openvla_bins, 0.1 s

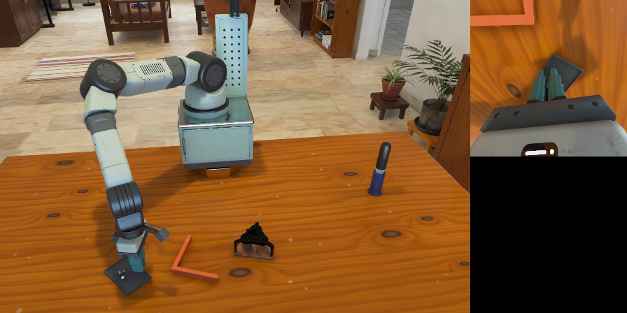R -258 289 991, 1 84 54, -8 54 -84, 11. Camera 817, -1 -84 -55

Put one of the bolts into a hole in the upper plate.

139 119 126 122 139 141 0
